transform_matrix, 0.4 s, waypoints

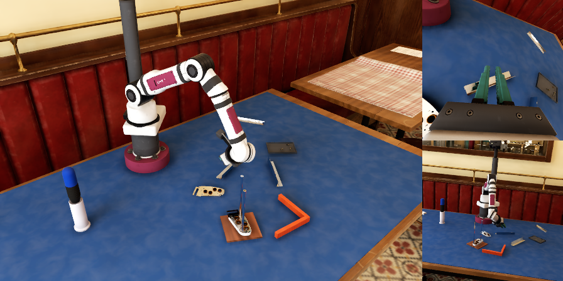R 299 -32 59, -27 76 -59, 79 53 32, 12. Camera 354 -1134 804, -8 85 -52, 100 9 0
matrix: -0.551 0.789 -0.270 0.299 0.379 0.526 0.761 -0.032 0.743 0.317 -0.589 0.059; gripper: 0.012

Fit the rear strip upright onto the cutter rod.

matrix: -0.224 0.974 -0.020 0.302 0.533 0.140 0.834 -0.037 0.816 0.176 -0.551 0.061
